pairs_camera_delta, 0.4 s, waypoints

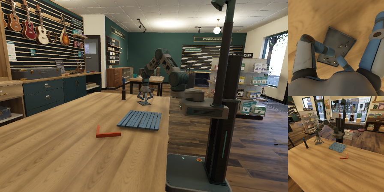R 8 53 1514, -4 98 21, -100 -2 -9, 14, tips 0 -17 127, 124 0 138, 0 16 127, -124 0 138. Base. Camera 398, 4 -98 -21

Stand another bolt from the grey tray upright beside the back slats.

position x=-6 y=+23 z=-7 rotation rx=-0.2 ry=+0.1 rz=-0.4 grip=+1 thumb thumb_x=+0 thumb_y=+0 thumb_z=+0 index index_x=+0 index_y=+0 index_z=+0 middle middle_x=+0 middle_y=+1 middle_z=+0 ring ring_x=+1 ring_y=+0 ring_z=+0 | base forward=+0 left=+0 turn_left=+0.0
